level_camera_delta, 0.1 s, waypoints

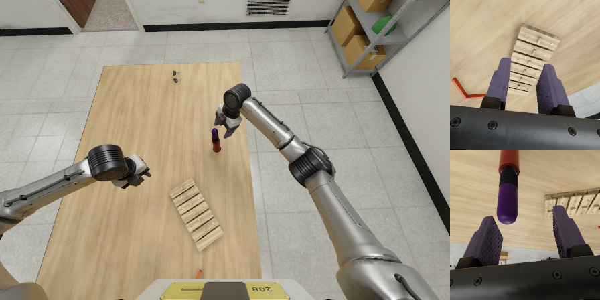R -8 601 335, -29 94 -17, 57 3 -82, 62. L -299 565 122, -2 100 2, 74 0 68, 34. Base. Head 0 69. Camera 1613, 0 93 37, 100 0 0

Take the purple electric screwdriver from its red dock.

R484503510498506500500 L501501500500500499500 B500500500 E503500
